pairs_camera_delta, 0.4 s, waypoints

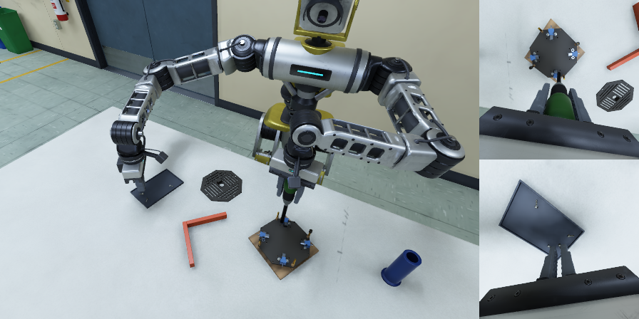R -311 83 793, -7 73 68, 16 68 -72, 9. L 127 91 649, -3 74 67, -88 -34 34, 36. Base. Camera 658, 4 -73 -68

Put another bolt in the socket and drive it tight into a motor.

R: position x=+0 y=+0 z=+0 grip=+1 | L: position x=-6 y=+2 z=+4 rotation rx=-0.6 ry=+1.7 rz=-1.9 grip=-10 | base forward=+0 left=+0 turn_left=+0.0
